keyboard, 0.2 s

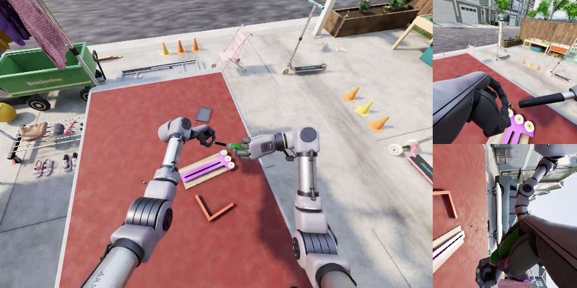R 89 591 349, -65 59 49, -72 -24 -65, 23, tips 15 26 124, 22 65 125, 5 64 125, -12 43 56, -28 40 51. L -15 696 442, 59 77 -26, -30 -9 -95, 0, tips 15 -39 108, 21 -51 109, 5 -45 63, -12 -42 56, -28 -41 51. Base. Head 0 58. Camera 1628, 0 85 53, 100 0 0

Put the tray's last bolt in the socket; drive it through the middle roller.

R> x15 B 23 -7 1.0
